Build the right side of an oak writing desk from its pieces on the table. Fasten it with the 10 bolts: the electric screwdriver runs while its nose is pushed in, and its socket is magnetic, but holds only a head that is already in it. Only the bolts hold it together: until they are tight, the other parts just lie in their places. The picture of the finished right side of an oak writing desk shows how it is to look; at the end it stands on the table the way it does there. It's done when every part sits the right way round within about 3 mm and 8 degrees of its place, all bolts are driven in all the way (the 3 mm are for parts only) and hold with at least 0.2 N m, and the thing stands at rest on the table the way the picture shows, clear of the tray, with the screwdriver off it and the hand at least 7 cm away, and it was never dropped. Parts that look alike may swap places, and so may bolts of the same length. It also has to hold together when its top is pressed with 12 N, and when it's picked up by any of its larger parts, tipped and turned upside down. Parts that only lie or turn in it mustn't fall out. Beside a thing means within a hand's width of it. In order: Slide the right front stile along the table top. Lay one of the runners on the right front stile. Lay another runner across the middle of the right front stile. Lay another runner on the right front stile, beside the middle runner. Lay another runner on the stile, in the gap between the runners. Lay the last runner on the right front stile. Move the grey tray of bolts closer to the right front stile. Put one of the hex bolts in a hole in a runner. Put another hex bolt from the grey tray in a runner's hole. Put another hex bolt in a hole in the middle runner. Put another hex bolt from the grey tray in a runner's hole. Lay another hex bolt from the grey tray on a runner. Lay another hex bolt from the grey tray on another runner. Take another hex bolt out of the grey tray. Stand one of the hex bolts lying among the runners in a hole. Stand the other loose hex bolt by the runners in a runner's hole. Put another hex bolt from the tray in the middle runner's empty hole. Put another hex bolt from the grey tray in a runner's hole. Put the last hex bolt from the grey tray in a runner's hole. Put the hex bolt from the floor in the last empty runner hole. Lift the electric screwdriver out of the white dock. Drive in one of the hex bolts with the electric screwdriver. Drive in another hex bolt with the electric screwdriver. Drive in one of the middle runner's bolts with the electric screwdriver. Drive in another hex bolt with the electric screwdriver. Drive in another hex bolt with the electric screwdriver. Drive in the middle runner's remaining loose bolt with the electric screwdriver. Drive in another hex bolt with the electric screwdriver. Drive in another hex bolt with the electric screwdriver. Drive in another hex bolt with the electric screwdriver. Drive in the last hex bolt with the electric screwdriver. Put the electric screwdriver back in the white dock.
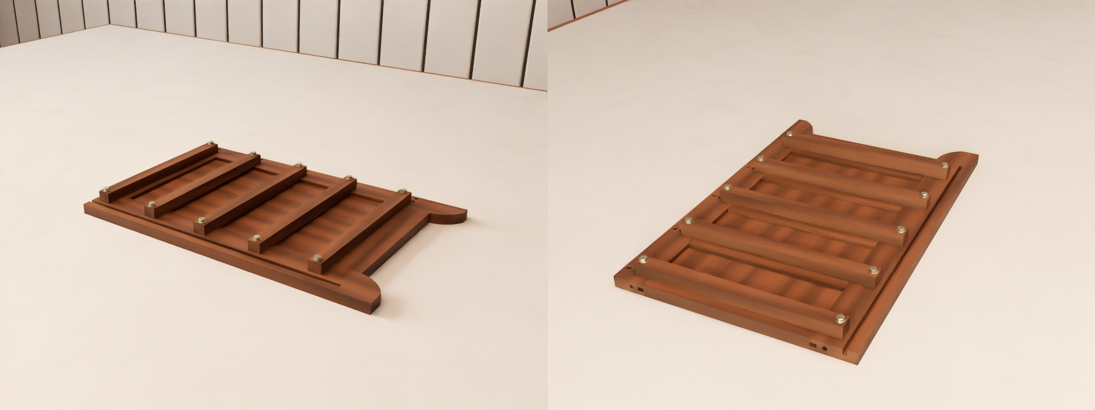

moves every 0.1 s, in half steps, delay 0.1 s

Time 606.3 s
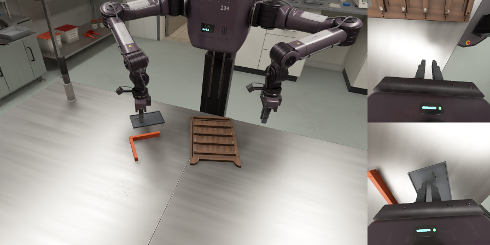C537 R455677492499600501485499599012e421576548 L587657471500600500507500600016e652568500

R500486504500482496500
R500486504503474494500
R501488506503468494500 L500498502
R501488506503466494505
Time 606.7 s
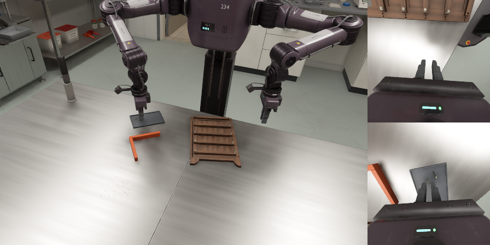C537 R455674492502600502473498596012e421575549 L587657471500600500507500600016e652567499

R501488506503466494497
R501490504503466494500
R501490504503468494500
R500492502501476494500
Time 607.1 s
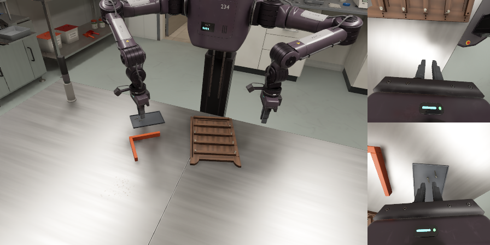C537 R455672493505600506448498586017e421573549 L587657471500600500507500600016e652567499

R502494502500486496500
R500496502500494498500
R500498502500498500500
hold
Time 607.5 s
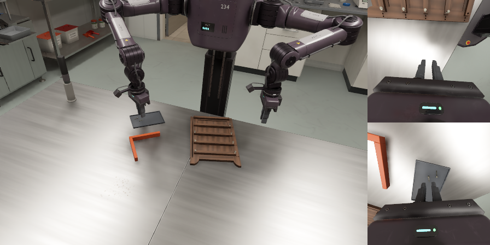C537 R455671493508599507438499578014e421572549 L587657471500600500507500600016e652567499

hold
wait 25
R500502502
R494508497
R489516495
